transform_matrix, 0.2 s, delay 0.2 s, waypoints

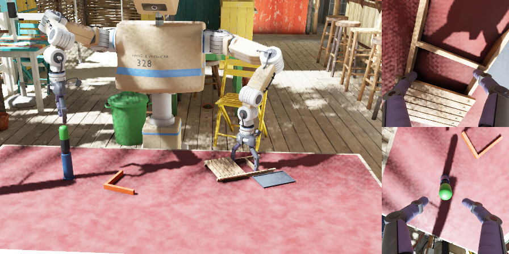R 470 -331 270, 1 1 -100, 87 49 2, 64, tips 0 -41 146, 0 40 147. L 348 397 25, 0 -1 -100, 69 73 0, 108, tips 0 61 146, 0 -63 147. Base. Camera 1935 248 828, -93 -5 -37, -5 100 0
right matrix: -0.495 0.869 0.014 0.470 0.869 0.495 0.009 -0.331 0.001 0.016 -1.000 0.270; gripper: 0.064; thumb: 0.000 -0.041 0.146; index: 0.000 0.040 0.147
left matrix: -0.727 0.686 0.002 0.348 0.686 0.727 -0.007 0.397 -0.006 -0.004 -1.000 0.025; gripper: 0.108; thumb: 0.000 0.061 0.146; index: 0.000 -0.063 0.147
base: 0.000 0.000 0.000

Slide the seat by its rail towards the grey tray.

right matrix: -0.502 0.865 0.006 0.470 0.865 0.502 0.017 -0.331 0.012 0.014 -1.000 0.269; index: 0.000 0.041 0.147
left matrix: -0.729 0.684 0.003 0.352 0.684 0.729 -0.005 0.400 -0.006 -0.001 -1.000 0.024; gripper: 0.126; thumb: 0.000 0.081 0.140; index: 0.000 -0.086 0.138
base: 0.000 -0.001 -0.001
